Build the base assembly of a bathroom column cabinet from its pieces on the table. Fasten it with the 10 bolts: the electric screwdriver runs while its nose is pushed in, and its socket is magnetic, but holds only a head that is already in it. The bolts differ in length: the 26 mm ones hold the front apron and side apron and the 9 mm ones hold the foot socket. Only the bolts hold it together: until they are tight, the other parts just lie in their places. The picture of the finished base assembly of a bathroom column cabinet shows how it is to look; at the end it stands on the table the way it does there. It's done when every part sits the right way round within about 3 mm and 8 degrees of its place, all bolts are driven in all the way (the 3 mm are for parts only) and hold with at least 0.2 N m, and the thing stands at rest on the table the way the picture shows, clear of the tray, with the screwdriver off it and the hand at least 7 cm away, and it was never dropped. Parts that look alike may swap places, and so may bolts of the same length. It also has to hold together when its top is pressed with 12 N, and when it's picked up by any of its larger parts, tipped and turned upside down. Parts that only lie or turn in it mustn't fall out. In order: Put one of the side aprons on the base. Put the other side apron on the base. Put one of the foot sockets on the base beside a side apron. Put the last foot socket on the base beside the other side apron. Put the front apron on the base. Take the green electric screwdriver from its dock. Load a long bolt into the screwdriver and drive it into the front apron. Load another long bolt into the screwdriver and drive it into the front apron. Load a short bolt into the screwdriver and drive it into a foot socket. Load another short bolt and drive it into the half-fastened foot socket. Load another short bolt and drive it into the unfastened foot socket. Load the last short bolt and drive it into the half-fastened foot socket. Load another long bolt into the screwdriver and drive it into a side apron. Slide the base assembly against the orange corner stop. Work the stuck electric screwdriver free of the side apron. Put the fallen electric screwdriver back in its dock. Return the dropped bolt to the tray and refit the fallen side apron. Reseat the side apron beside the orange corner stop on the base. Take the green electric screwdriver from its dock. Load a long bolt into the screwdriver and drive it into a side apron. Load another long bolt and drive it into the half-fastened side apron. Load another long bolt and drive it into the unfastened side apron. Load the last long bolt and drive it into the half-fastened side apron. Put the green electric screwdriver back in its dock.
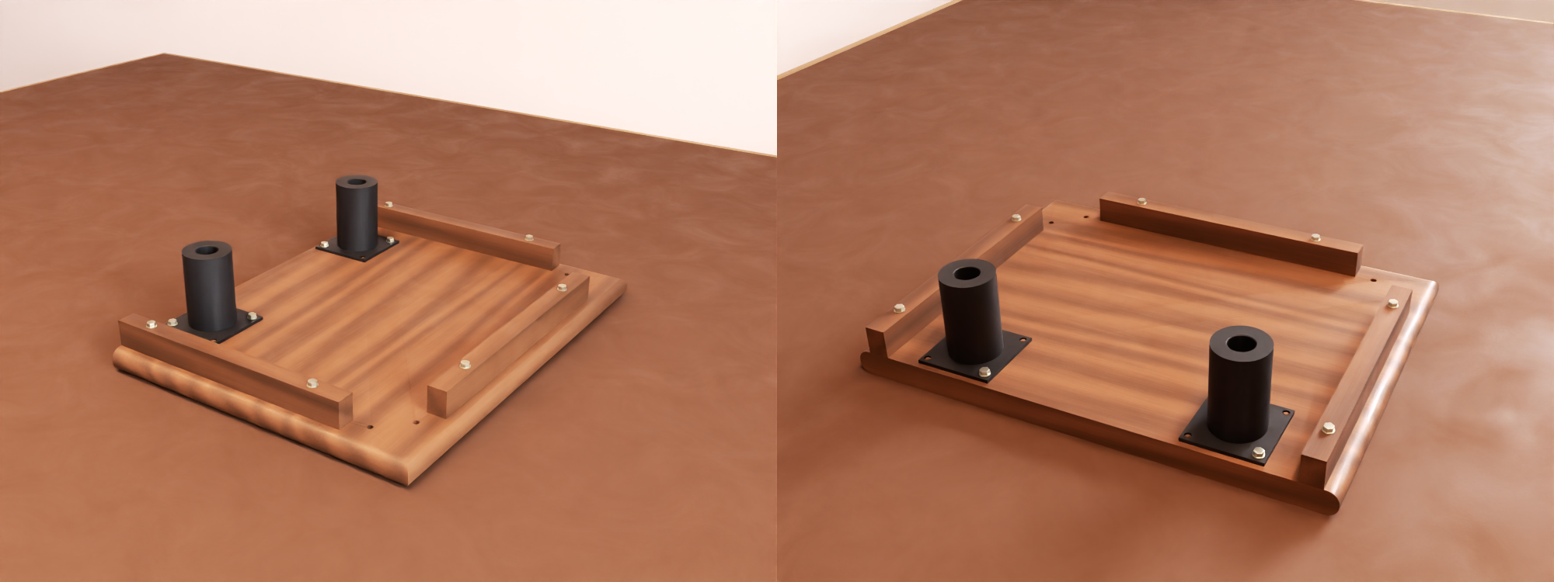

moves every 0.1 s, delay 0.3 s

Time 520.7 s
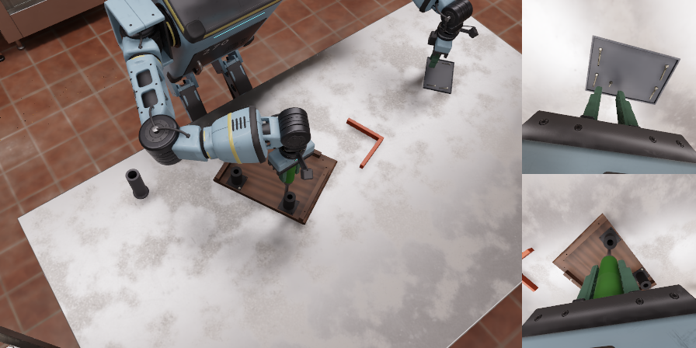C561 R522761392501600499419500442033e446721394 L654794524500600500473500404026e601726579

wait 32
R500505501 L501501500500500500488
R500493501 L501503499
R500479501e503485500 L500507499500500500488
R500478501 L500509499e501502497
R500484500 L501508500
R500492500 L501508500
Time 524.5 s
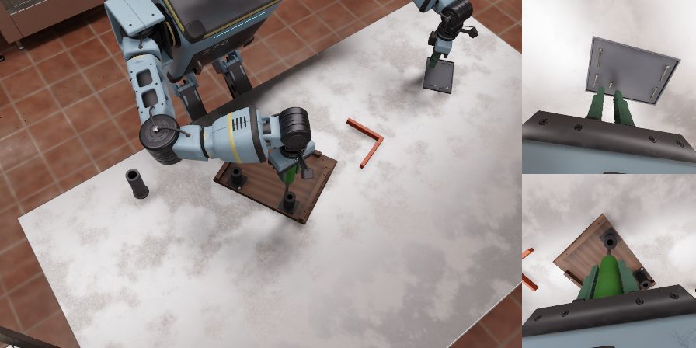C561 R522759392500600500419500442033e446718394 L654795524499600500473500404013e601727579

L500509501
hold
L500501501
L500501501500500500487
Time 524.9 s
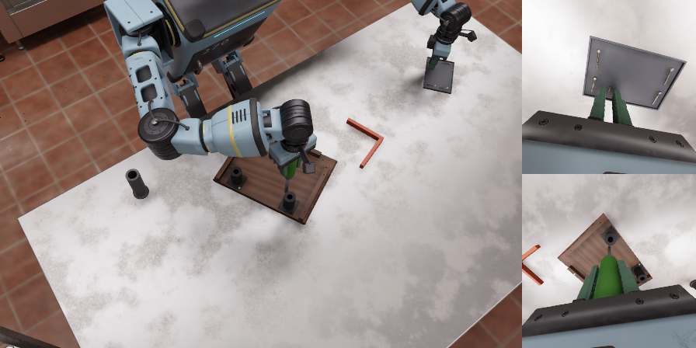C561 R522754393500600501419501442033e447715394 L655799524499600500473500404013e602728578

hold
hold
hold
hold
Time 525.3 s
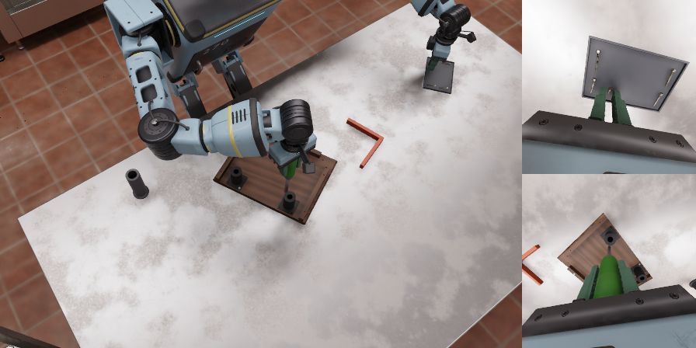C561 R522753393500600501419501442033e447715394 L655799524500600500473500404002e602728578

hold
hold
hold
hold
R500499500
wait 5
L500496501
L500490501
L496481497498502500500
L489474491495506500500
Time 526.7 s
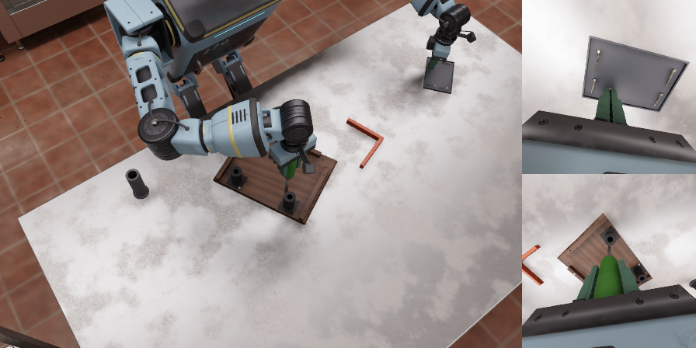C561 R522754392500600501419501442033e447715394 L655799524499600500473500404002e601728578

L476478482490512499500
L462488475485517498500
L456495470483519497500
L454496468482520497500
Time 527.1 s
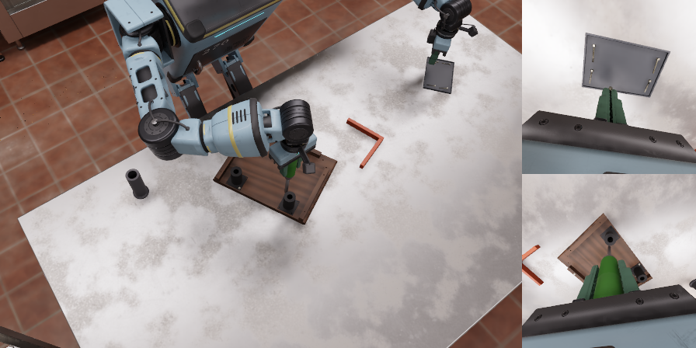C561 R522753392500600501419501442033e447715394 L649790520500600492464492407002e600724583

L454494467481520498500
L455492467481520498500e493496512
L456494468482520498500
R500498500 L456495468482521498500
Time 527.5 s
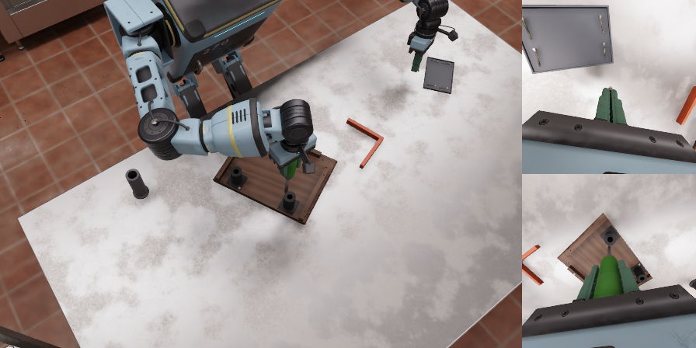C561 R522753392500600501419501442033e447715394 L629787506499594466438473427002e595719592

R500493500e500492501 L456494468481521497500
R500489502 L454494468481520497500e501503498
R502478507e502477502 L453494468482520498500
R504471514e503465505 L452495468482520498500
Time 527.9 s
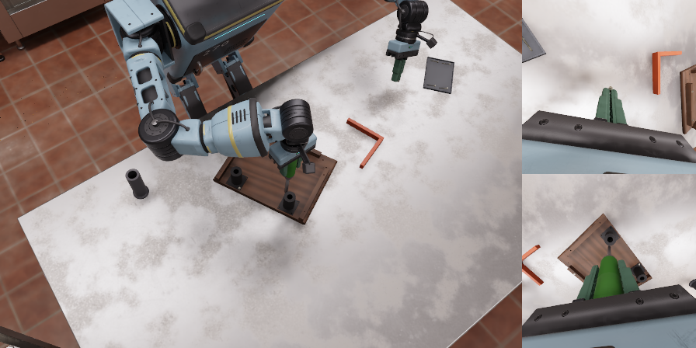C561 R522753392500600501419500442033e447715394 L610784492488582444418460459002e594718594

R508467528 L453492468481520497500
R510477543e512477509 L453494471482520497500
R511482548e514475511 L454495472482520497500e509515481
R512483549 L454493473482520497500
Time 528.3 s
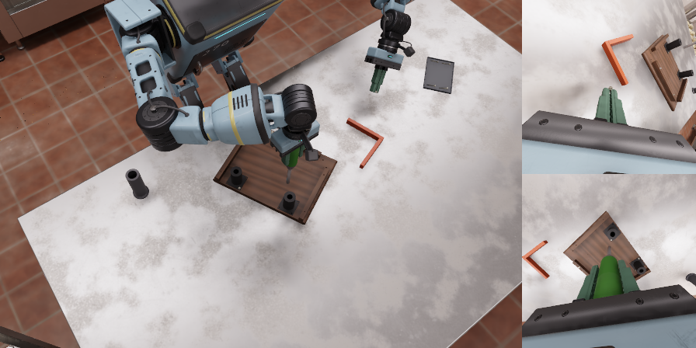C561 R524741399501600500419501442033e449704396 L589781478472565429409458498002e596722590

R513483547 L455492474482520497500
R513484546 L453493476482520498500
R513480545e522483517 L452491475482520497500e506527469
R511482544 L452492475482520497500
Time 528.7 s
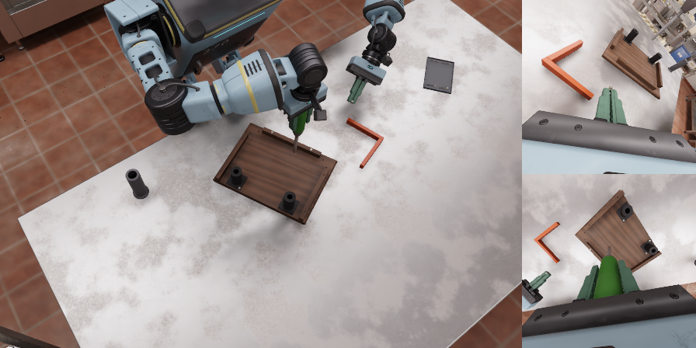C561 R529734421500600500419500442033e456696401 L568779466452547426413467536002e600731580

R508487538 L455494475483519497500
R506493530 L461497477485517497500
R506502520 L467497482487514498500e497523468
R506510512 L473496487490511499500
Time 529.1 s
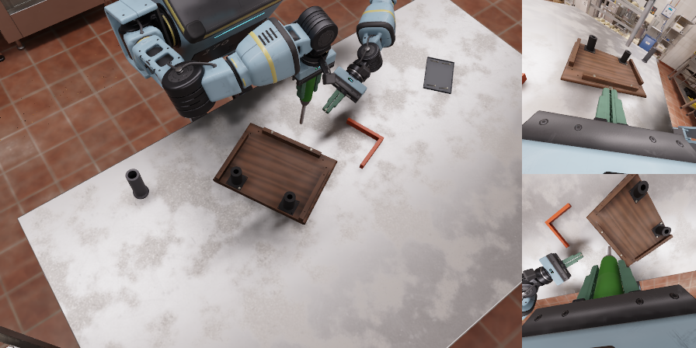C561 R534727440500600500419500442033e465690408 L548775454432530433428484567002e602744565

R504512505 L482496492493507499500
R502510501 L490498496496504499500
R501505499 L495500499
L499500499500501500500
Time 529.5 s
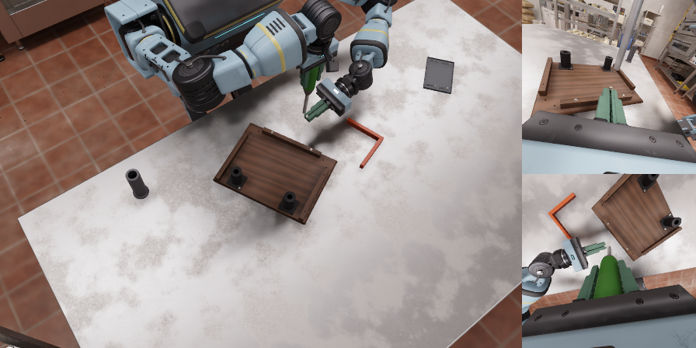C561 R536730446500600500419500442033e469691411 L536774448421522442440498580002e600752553

R500499500
hold
hold
hold
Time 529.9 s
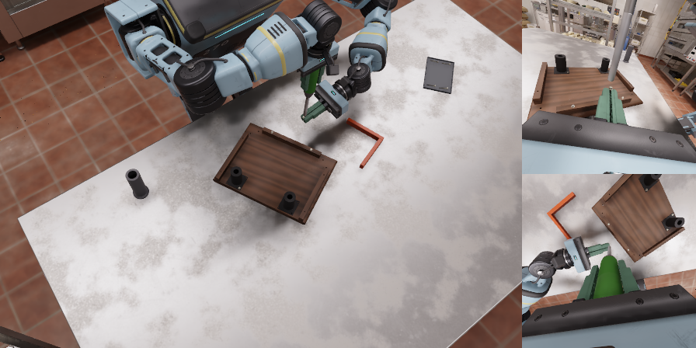C561 R536732446500600500418500442033e469692410 L535774447420521444442499582002e600753552

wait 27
R499501501
R499504502
R499505502
R500503501
R499503501
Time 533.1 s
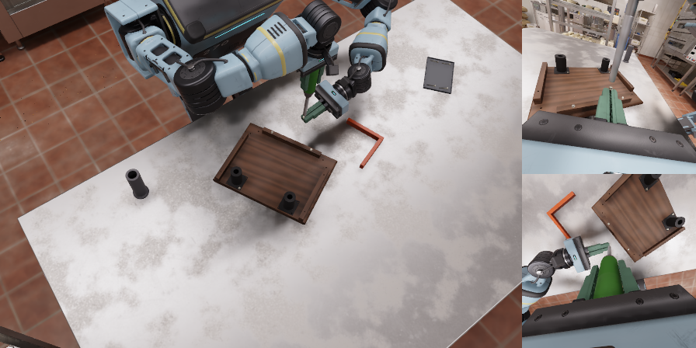C561 R536733446500600500418500442033e469692410 L535774447420521444442499582002e600753552

R499505501500499500500
R500505500500493500500
R501504500500484500500
R501504501500470500500e502505499 L500498500
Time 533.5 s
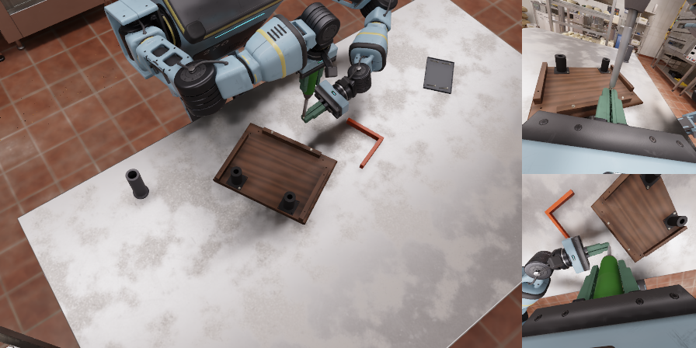C561 R536735447500600500419500442033e469693410 L535774447420521444442499582002e600753552

R501504501500457500500
R500503501500452500500
R500504501500451500500
R500503501500453500500
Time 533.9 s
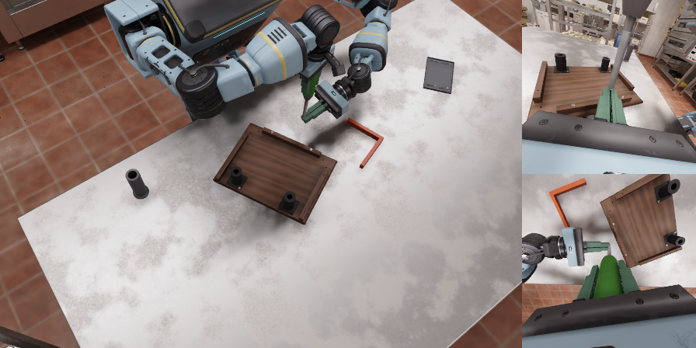C561 R536736447500600500451501413033e470695409 L535774448420522444442499582002e600752552

R500503501500458501500
R500506501500474500500
R500509500500490500500
R500508499
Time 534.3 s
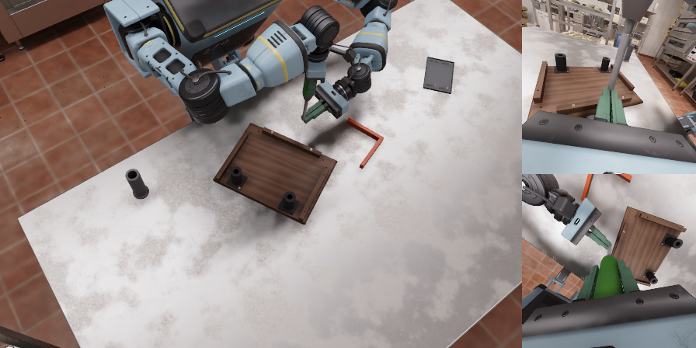C561 R536737447500600501518501402033e471700409 L535774448420522444442499582002e600752552

hold
R500503500
R501500500
R501500500
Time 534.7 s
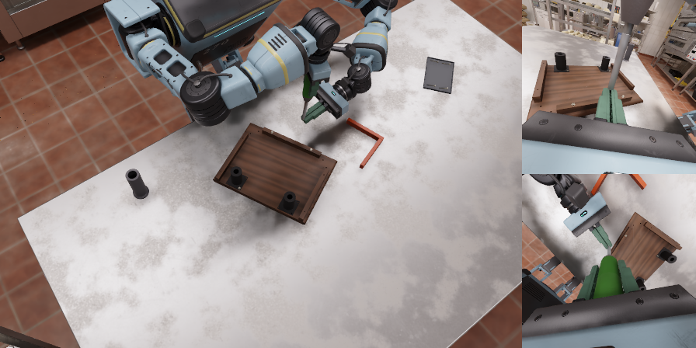C561 R536738447500600502527502404033e471701409 L535775448420522444442499582002e600752552

hold
R500503500
hold
hold
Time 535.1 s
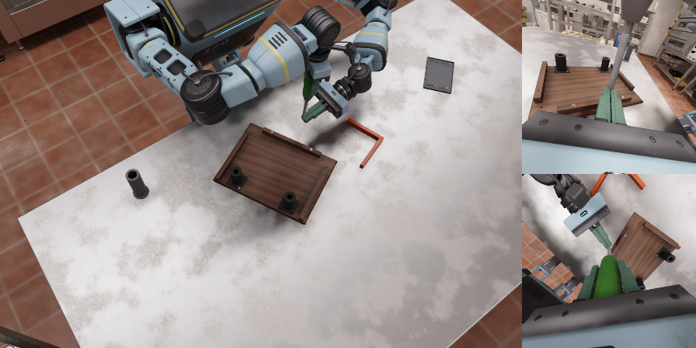C561 R536737447499600501527502404033e472700409 L535774448420522444442499582000e600752552

hold
L499499500
hold
L499498500499500501514
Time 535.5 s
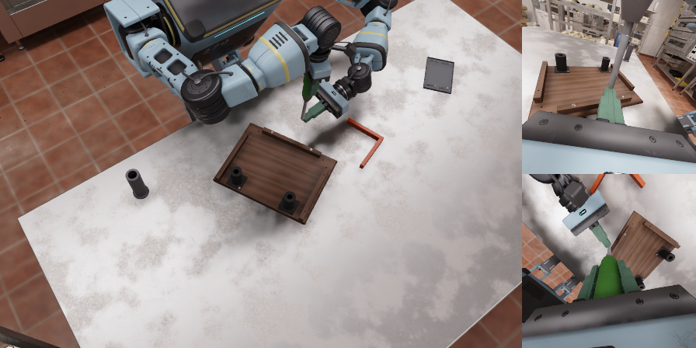C561 R536737447498600501527501404033e472700409 L535774448420522444442499582000e600752552

R501502501 L499498500
R501501501
R500499500 L503500502
L508499506
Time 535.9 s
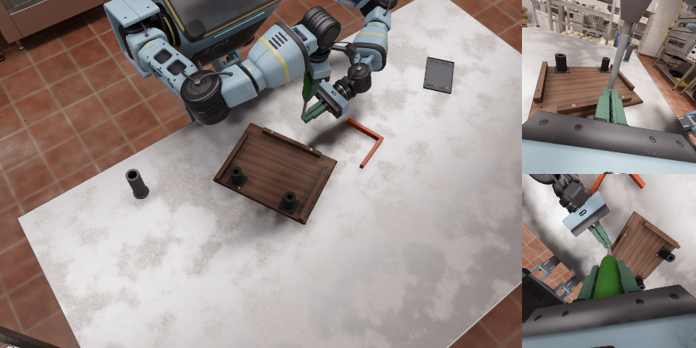C561 R536737447499600501527501404033e472700409 L535773447420521444442500582014e600753552

R497497499e497495499 L517498511502498500500
R493496496499501500500 L526498516503496500500
R491496485500506500500 L535500521508491501505
R492497471500513500500 L543504525514485502503
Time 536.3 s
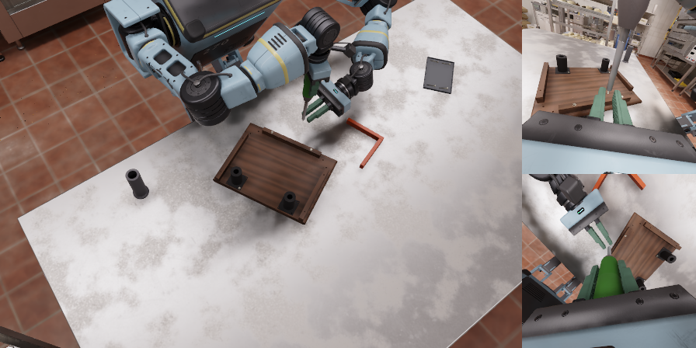C561 R536737447500600501527501404033e471700408 L539773450421522443441498581014e600751556

R493500461500520500500 L547505526517481503500
R493503455500525500500 L548505527518480503500
R493504451500527500500 L548505528518480503500
R493504449500527500500 L547505528518479503503
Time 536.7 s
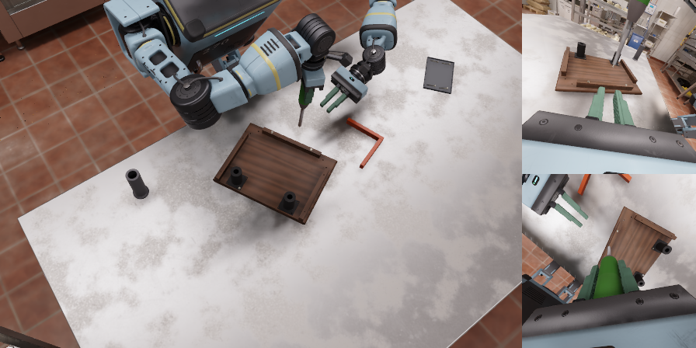C561 R533737435500600501509501400033e464700404 L557774461433531432426483565017e601739573

R493504449500527500500 L546506529518479503500
R493502449499527500500 L546508530518480503500
R494501449499528500500 L546509529518480503500
R496502449499528500500 L546508527519479503500e491487516
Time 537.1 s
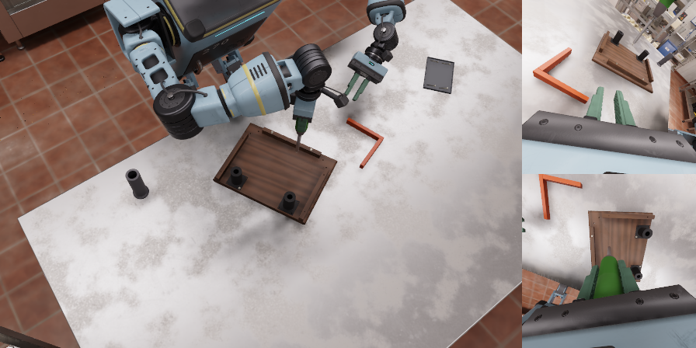C561 R530739413501600501467501405033e456702399 L578776473454549425412465531020e597725587

R497503451500526500500e496499499 L546507527519479503500
R496503455500523500500 L546507528518479503504e494491509
R497508464499518499500e499501499 L547507530518479503500
R497522478499511500500 L547509532519479504500e498499503
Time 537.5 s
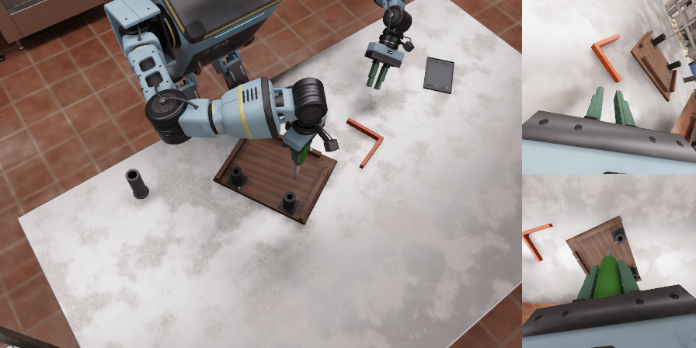C561 R528741391500600501431501427033e453703398 L598780486474568431410457491020e593717594

R500522488499505499500e497508497 L549505532519479503500
R499530497 L544508534519480503500
R501517499 L544504533518480502500
R500514500 L544506532519479503505
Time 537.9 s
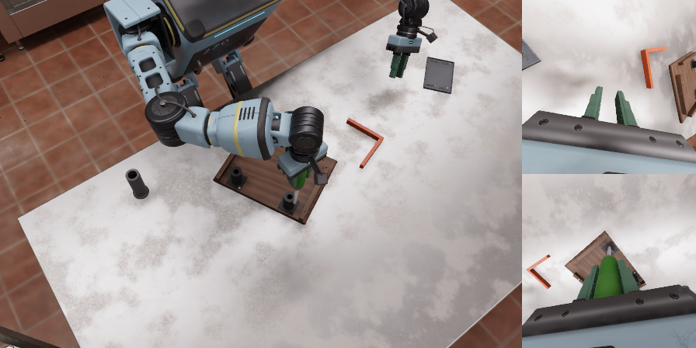C561 R527749379501600500419500442033e452707397 L619783500490584447422461452024e592716596

R500507500 L544506532519479503500
L543507533519480503500
L540507531518480503497
L537507528517481503500
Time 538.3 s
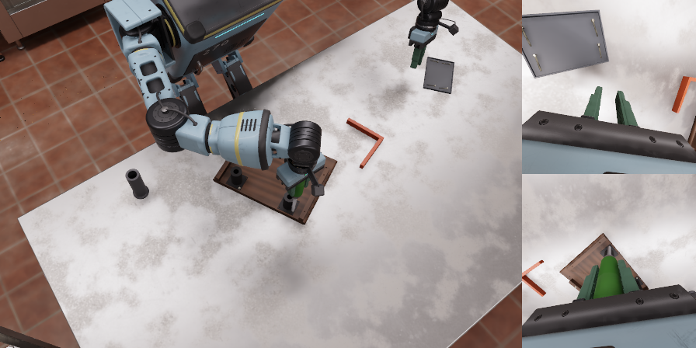C561 R527755379501600500419501442033e451709396 L639785515500596471444476421029e595718593

L530510522514486502500
L521516515509491501500
L512517508505495501500
L504513502
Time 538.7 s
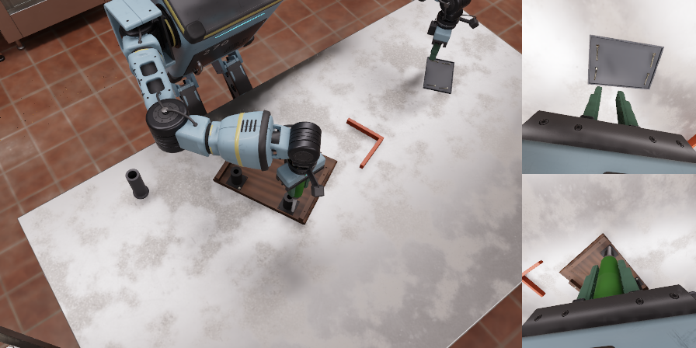C561 R527756379501600500419501442033e451709396 L655788527500600495468495405026e599726583

L501508500501500500500
hold
hold
hold
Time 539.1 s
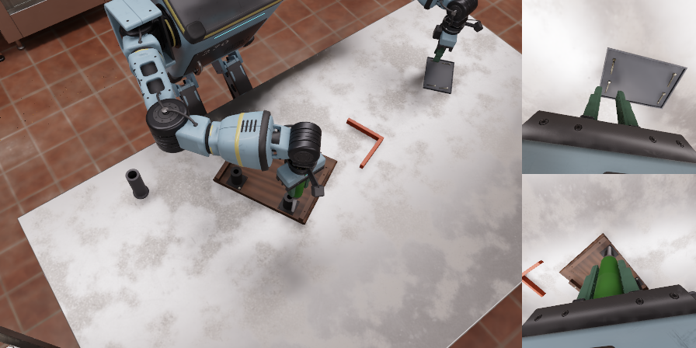C561 R527755379501600500419501442033e451709396 L659793530499600500473500404026e601729580

hold
hold
hold
hold
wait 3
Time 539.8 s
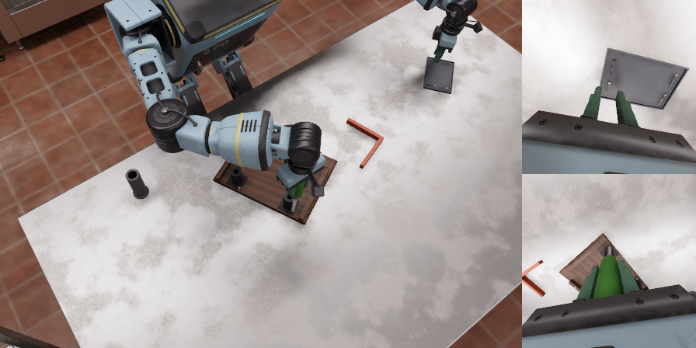C561 R527755379501600500419501442033e451709396 L659794530499600500473500404026e601729579

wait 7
R499500500
R499503500
R499505500
R499505500
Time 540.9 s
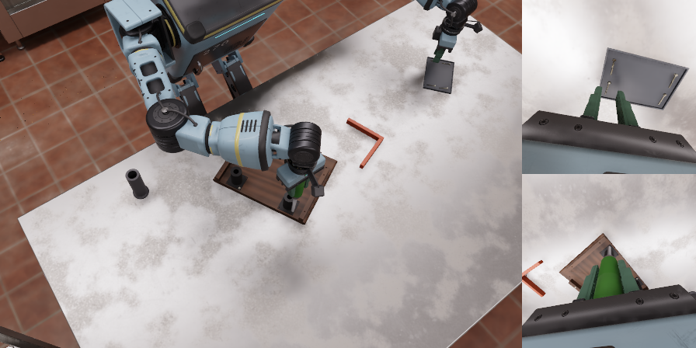C561 R527756379501600500419501442033e451710396 L659794530499600500473500404026e601729579

R499504500
R500503501
R500502502
R499501502
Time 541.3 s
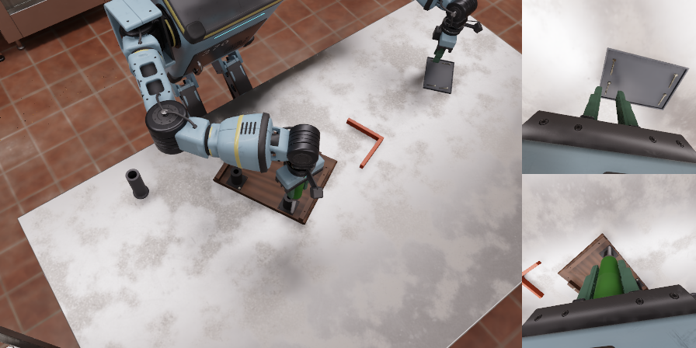C561 R526758379501600500419501442033e451711396 L659794529499600500473500404026e601729579

R499500502
R499499502
R499498502
R498499503
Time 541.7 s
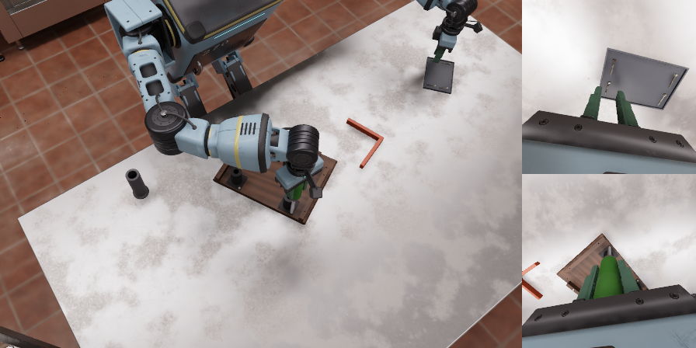C561 R526759379501600499419501442033e450711395 L659794529499600500473500404026e601729579

R499499502
R501499501
R502499500
hold
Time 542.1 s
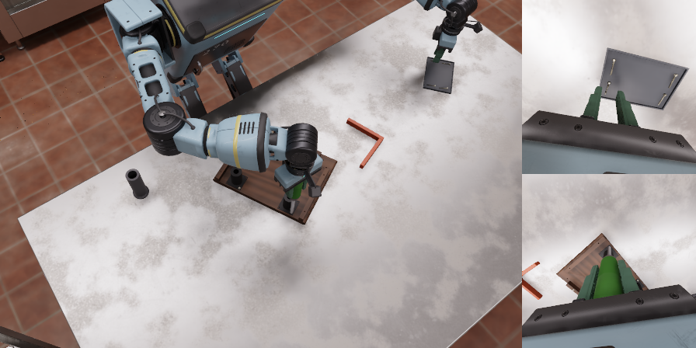C561 R526759379502600498419500442033e449711395 L659794529499600500473500404026e601729579

R501499500
R501499499
hold
R499498501
